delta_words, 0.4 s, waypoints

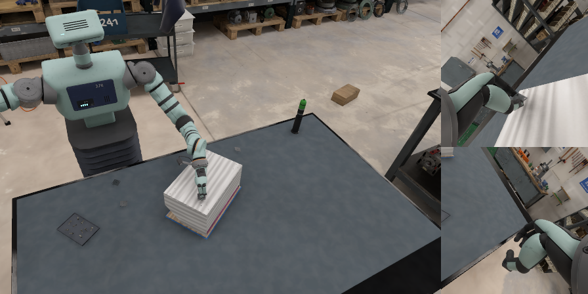R -717 879 508, 0 100 1, 72 1 -70, 12, tips 15 22 91, 14 57 91, 5 37 62. L -25 967 726, 10 92 -38, -23 39 89, 0, tips 13 -34 103, 14 -46 105, 6 -38 52. Base. Camera 1151, 4 69 72, 100 -5 0

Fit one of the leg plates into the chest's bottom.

R right 0 open 1t500500500i501500500m500500500 L left 2 down 9i500500500m500500501 B500500500
